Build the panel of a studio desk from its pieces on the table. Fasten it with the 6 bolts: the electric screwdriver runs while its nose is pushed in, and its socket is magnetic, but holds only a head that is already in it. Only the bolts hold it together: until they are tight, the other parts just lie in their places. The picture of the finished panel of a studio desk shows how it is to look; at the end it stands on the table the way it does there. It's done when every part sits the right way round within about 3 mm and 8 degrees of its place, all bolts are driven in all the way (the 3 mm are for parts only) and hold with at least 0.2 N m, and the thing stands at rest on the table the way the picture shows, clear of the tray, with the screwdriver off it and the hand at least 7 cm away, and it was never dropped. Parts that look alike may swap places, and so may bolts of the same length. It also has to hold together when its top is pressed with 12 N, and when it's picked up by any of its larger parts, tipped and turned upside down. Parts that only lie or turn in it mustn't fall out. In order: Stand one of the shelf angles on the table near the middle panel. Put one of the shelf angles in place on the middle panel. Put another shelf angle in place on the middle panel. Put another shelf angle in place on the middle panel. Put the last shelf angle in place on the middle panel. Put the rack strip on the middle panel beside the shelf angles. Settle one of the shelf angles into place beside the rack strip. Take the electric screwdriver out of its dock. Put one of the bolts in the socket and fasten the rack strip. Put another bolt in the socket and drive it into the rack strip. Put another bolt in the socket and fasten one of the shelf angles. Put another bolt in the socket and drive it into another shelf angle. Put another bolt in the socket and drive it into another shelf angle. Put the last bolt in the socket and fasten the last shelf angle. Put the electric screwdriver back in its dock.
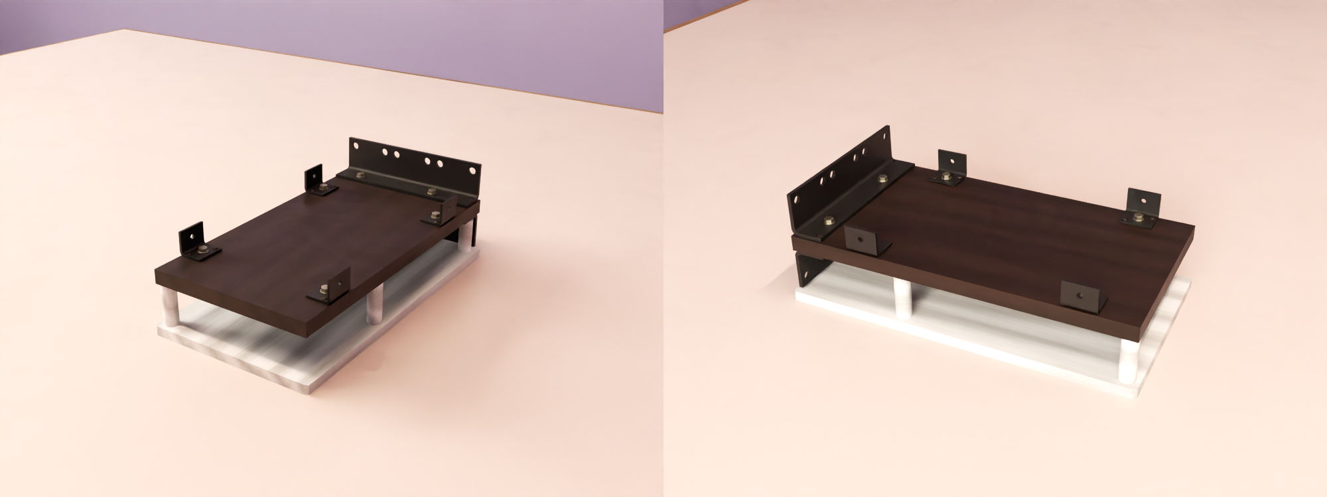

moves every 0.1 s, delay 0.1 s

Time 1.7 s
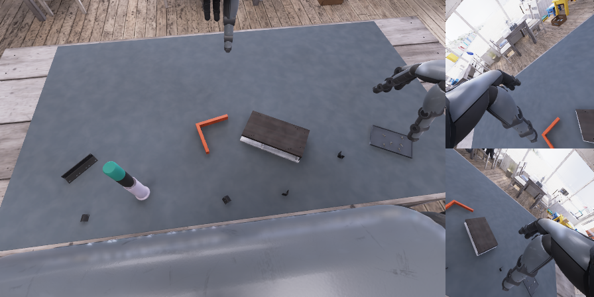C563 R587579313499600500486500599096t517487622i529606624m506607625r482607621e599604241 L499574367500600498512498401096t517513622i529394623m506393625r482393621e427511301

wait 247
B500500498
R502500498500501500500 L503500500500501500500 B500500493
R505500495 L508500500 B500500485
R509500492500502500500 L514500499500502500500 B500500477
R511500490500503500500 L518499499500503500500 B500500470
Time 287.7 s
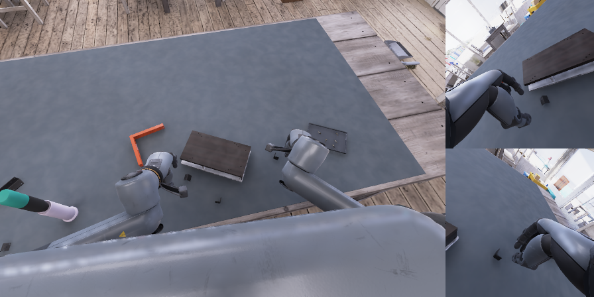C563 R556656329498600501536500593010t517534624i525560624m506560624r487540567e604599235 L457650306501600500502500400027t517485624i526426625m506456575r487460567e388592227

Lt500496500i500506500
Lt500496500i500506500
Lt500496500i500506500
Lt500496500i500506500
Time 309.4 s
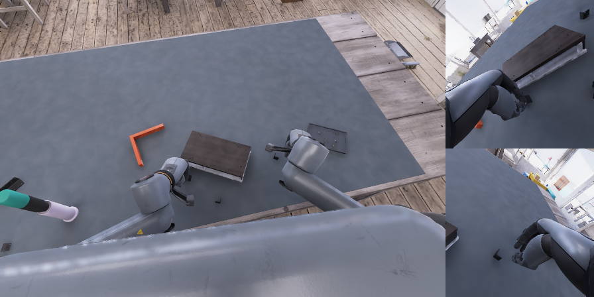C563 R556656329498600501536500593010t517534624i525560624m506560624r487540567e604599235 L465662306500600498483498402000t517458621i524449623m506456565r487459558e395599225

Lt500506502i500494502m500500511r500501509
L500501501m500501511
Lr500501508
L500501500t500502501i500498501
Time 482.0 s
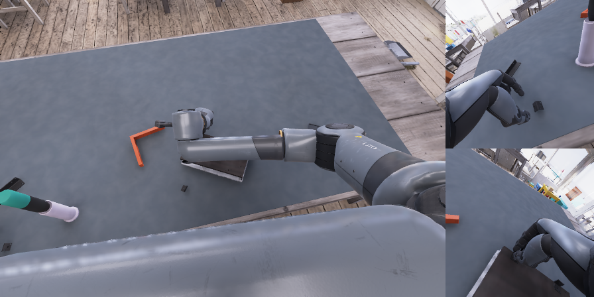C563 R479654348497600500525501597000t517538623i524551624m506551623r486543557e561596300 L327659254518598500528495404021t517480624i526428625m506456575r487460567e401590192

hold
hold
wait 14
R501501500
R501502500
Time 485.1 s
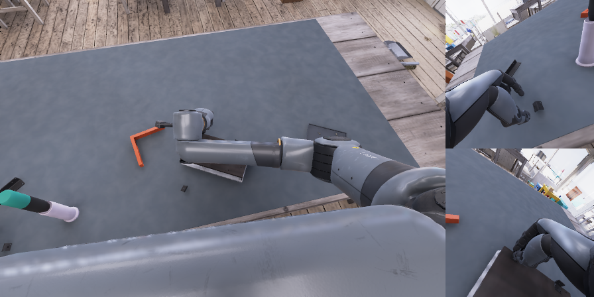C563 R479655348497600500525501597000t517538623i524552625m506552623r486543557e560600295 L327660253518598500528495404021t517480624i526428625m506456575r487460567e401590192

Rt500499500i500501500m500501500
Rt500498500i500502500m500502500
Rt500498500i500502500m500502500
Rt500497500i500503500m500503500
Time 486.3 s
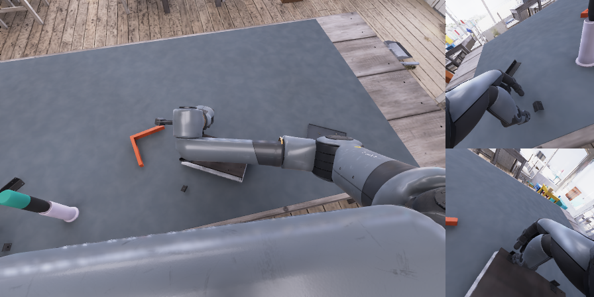C563 R481650348497600500525500597009t517533623i525559624m506559624r487542561e562600296 L327660253518598500528495404021t517480624i526428625m506456575r487460567e401590192

R518484499r500499505
R517486500m500501500r500499504
R511491500500500500500
hold
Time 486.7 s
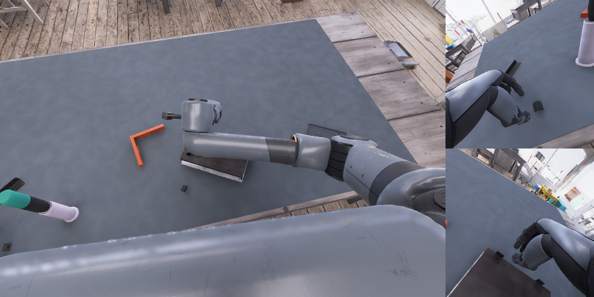C563 R487644348496600501525500597010t517534623i525560624m506560624r487540566e569599295 L326659254518598500528495404021t517480624i526428625m506456575r487460567e400590192

Rr500500501
hold
hold
hold
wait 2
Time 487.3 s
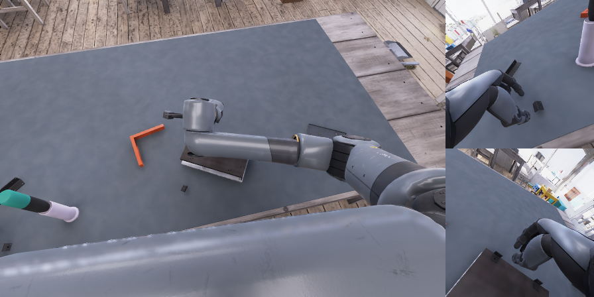C563 R487644348497600501525500597010t517534623i525560624m506560624r487540567e569599295 L327660253518598500528495404021t517480624i526428625m506456575r487460567e401590192

hold
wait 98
R499500497500497500500
R493502486500486500500e510496502
R487505476500476500500
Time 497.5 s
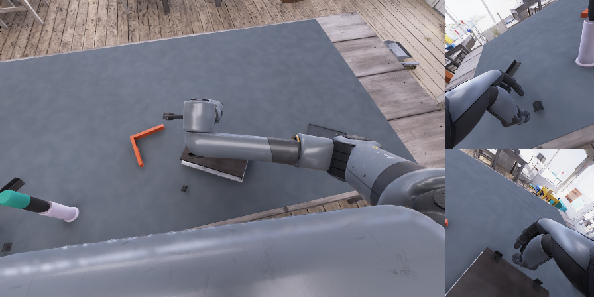C563 R486644346497600500516500599010t517534623i525560624m506560624r487540567e571598295 L327660253518598500528495404021t517480624i526428625m506456575r487460567e401590191

R485505471500471500500
R485506469500469500500
R485507468500469500500e515491502
R485507468500469500500
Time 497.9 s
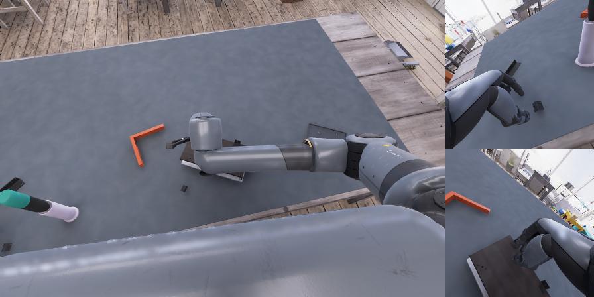C563 R479647332497600500471500596010t517534623i525560624m506560624r487540567e577595296 L327659254518598500528495404021t517480624i526428625m506456575r487460567e401590192

R485506469500469500500
R485506469500469500500
R485507469500469500500e504489509
R485507469500469500500
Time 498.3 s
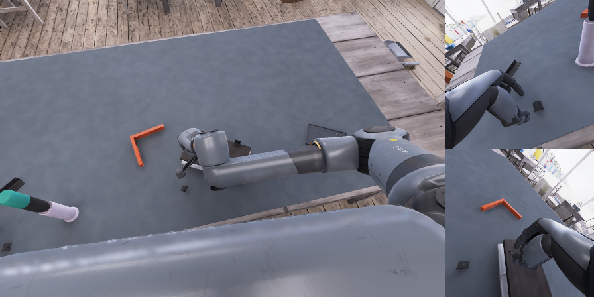C563 R473650318499600499431500573010t517534623i525560624m506560624r487540567e580592298 L327659254518598500528495404021t517480624i526428625m506456575r487460567e401590192

R485508470500469500500
R486510472499472500500
R490514482499481500500
R495516492500491501500
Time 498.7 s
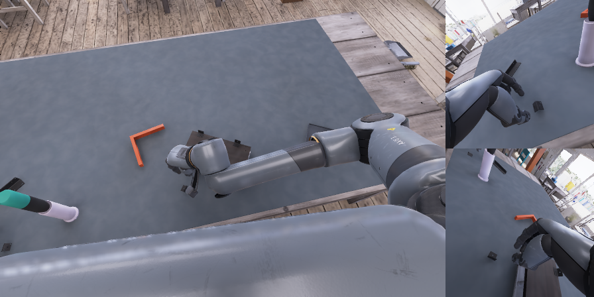C563 R468654307500600499409500541010t517534623i525560624m506560624r487540567e578588302 L327659254518598500528495404021t517480624i526428625m506456575r487460567e401590191

R499511497500497501500
hold
hold
hold
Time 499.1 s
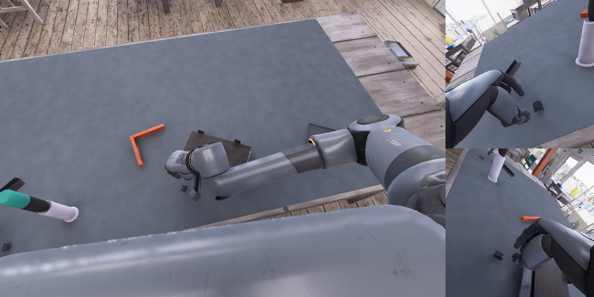C563 R467657306499600499408499538010t517534623i525560624m506560624r487540567e578589301 L327659253518598500528495404021t517480624i526428625m506456575r487460567e401590191

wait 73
R497501499t500496500i500504500m500504500
R488505495t500490500i501510500m500510500e488503502
R481509491t500486500i501514500m500514500
R482512491
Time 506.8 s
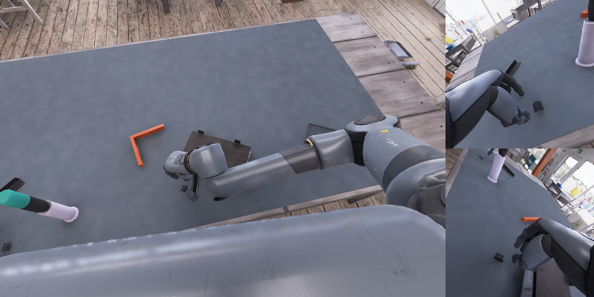C563 R464659305499600499408499538022t517528623i525566624m506567624r487540567e573591301 L326659253518598500528495404021t517480624i526428625m506456575r487460567e400590192

R488514492t500493500
R496513495
R502510497
R506505497
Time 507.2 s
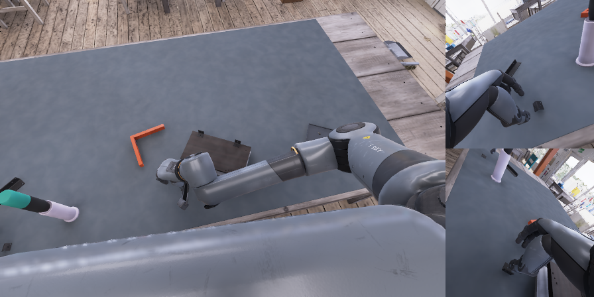C563 R460664302499600499408500539040t517519623i526575624m506575624r487540567e570595299 L327660254518598500528495404021t517480624i526428625m506456575r487460567e401590192

R508502497
R508501497
R507501497
R507502497
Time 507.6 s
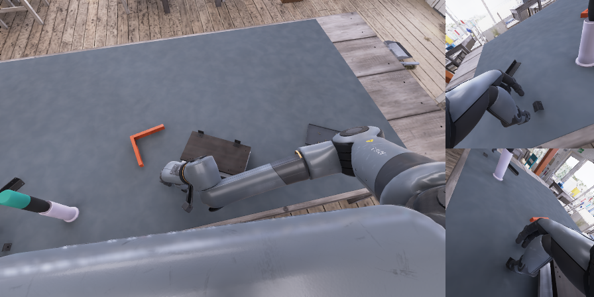C563 R463665300499600499408499539040t517518624i526575624m506575624r487540567e573595297 L327660254518598500528495404021t517480624i526428625m506456575r487460567e401590192

R507502497
R506497497
R506491499t500504500i500497500m500497500
R509486505t500510500i499492500m500492500
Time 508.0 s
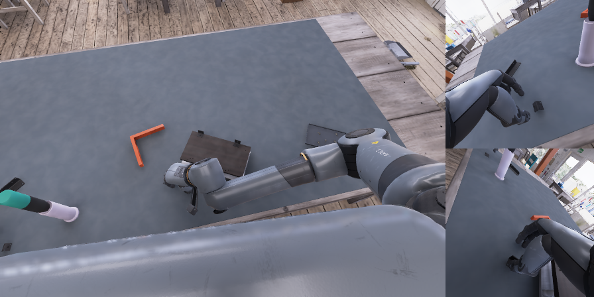C563 R466665299499600499408499539040t517518624i526575624m506575624r487540567e576595297 L327660253518598500528495404021t517480624i526428625m506456575r487460567e401590192

R512483509t500512500i499489500m500489500
R514484512t500511500i499489500m500489500
R512488513t500502500i500499500m500499500
R507494508t500507498i500497499m500497499r500500498
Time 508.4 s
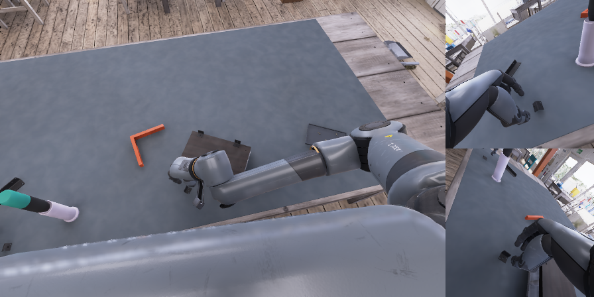C563 R471658303499600499408499539016t517531624i525563625m506563624r487540567e582589299 L327660253518598500528495404021t517480624i526428625m506456575r487460567e401590192

Rt501513496i500494498m500494498r500500497
Rt501515495i499492498m500492497r500500497
Rt501510497m500495498r500500497
Ri500497499m500497499r500500497
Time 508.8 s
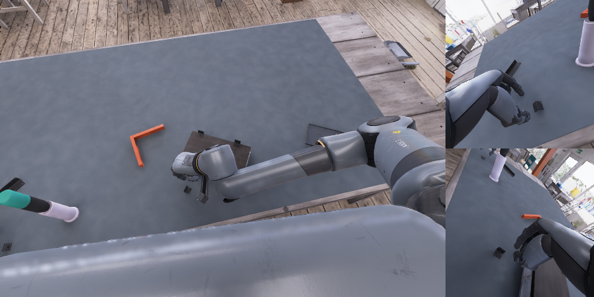C563 R472657305499600499408499538000t518543620i524557623m506557622r487540564e582589300 L327660254518598500528495404021t517480624i526428625m506456575r487460567e401590192

Ri500498500r500500497
Rt500503499m500498500r500500497
Ri500497499r500500497
Rt500502500i500497500
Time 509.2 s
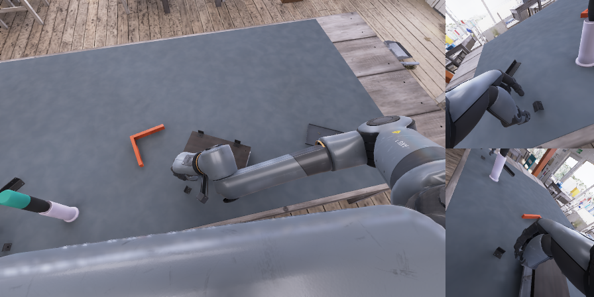C563 R472657305499600499408499539000t518545619i524557623m506555622r487540560e582589299 L327660253518598500528495404021t517480624i526428625m506456575r487460567e401590192

Rt499489504i500504502m500505503r500500507
hold
hold
Rt500496501i500501500
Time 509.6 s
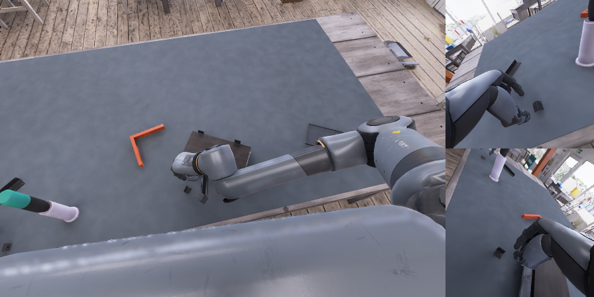C563 R472657305499600499408499538007t517536623i525560625m506559624r487540565e582589299 L327660253518598500528495404021t517480624i526428625m506456575r487460567e401590192

Rr500500501
hold
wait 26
R498501495
R493504485e492506499
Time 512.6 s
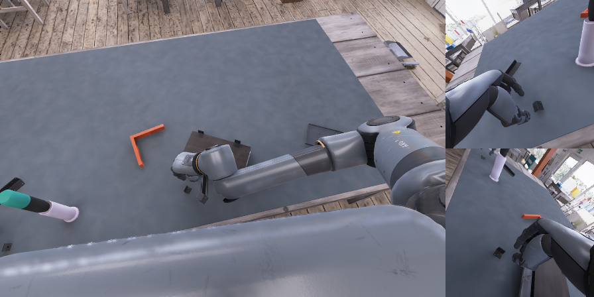C563 R471657304499600499408499539010t517534623i525560625m506560625r487540567e582589299 L327660253518598500528495404021t517480624i526428625m506456575r487460567e401590191

R491508482
R493510486
R497508491499499500500
R499504496
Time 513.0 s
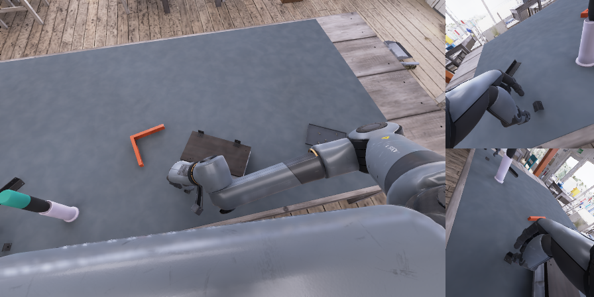C563 R469661298499600498408499538010t517534623i525560625m506560625r487540567e579593298 L327660254518598500528495404021t517480624i526428625m506456575r487460567e401590192

R500501499500500500500
hold
hold
hold
R500502501
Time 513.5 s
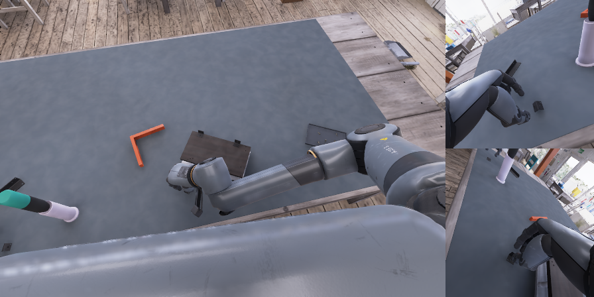C563 R468661297499600498408500538010t517534623i525560625m506560625r487540567e578593298 L327660254518598500528495404021t517480624i526428625m506456575r487460567e401590192

R500504501
R500505500
R500505499
R500505500
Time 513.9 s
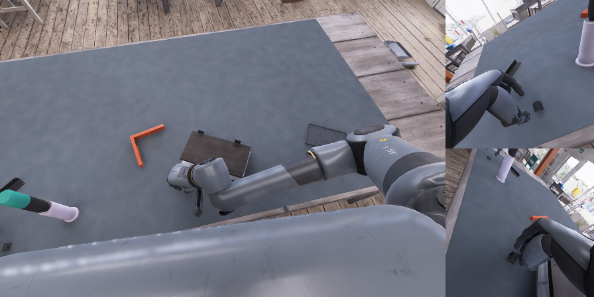C563 R468663298499600498408500538010t517534623i525560625m506560625r487540567e578594297 L327659253518598500528495404021t517480624i526428625m506456575r487460567e401590191

R500504500
R500504500
R500504500
R500503500
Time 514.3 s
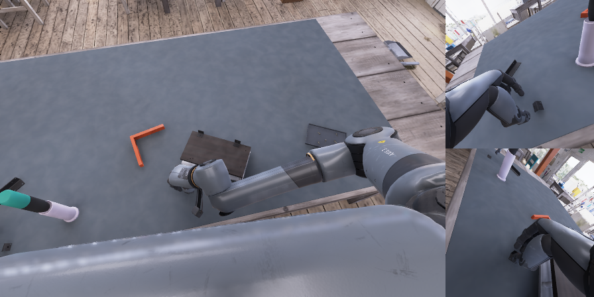C563 R468665298499600498408500538010t517534623i525560625m506560625r487540567e578595296 L327659253518598500528495404021t517480624i526428625m506456575r487460567e401590192

R500503500
R500503501
R500502501
R500502500
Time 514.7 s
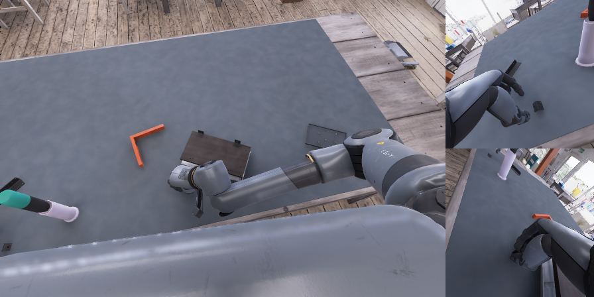C563 R468666298499600498408500538010t517534623i525560625m506560625r487540567e578595296 L327659254518598500528495404021t517480624i526428625m506456575r487460567e401590192

R500502500
R500502500
hold
R500500500
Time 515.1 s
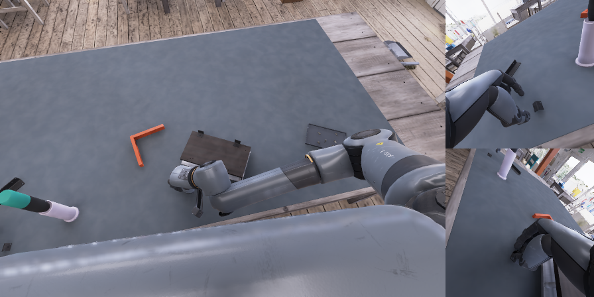C563 R468667298499600498407499538010t517534623i525560625m506560625r487540567e577595296 L326659254518598500528495404021t517480624i526428625m506456575r487460567e401590192

hold
hold
hold
R501500500
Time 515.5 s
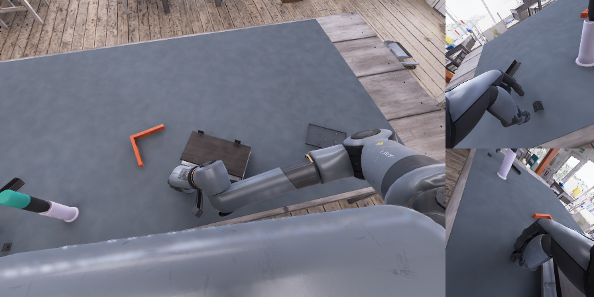C563 R468666298499600498408500538010t517533623i525560625m506560625r487540567e577595296 L327659254518598500528495404021t517480624i526428625m506456575r487460567e401590192

hold
Rt500502500i500498500m500498500
Rt500505500i500495500m500495500
Rm500495500
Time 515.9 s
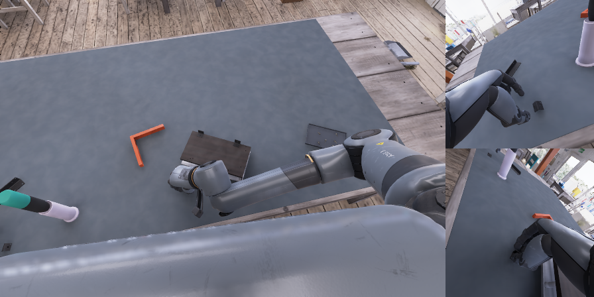C563 R468666298499600498408500538007t517535624i525558625m506558625r487540567e578595296 L327659254518598500528495404021t517480624i526428625m506456575r487460567e401590192

Rt500505500i500495500m500495500
Rt500505500i500495500m500495500
Rt500505500
Rt501505498i500498499m500498498r500500499
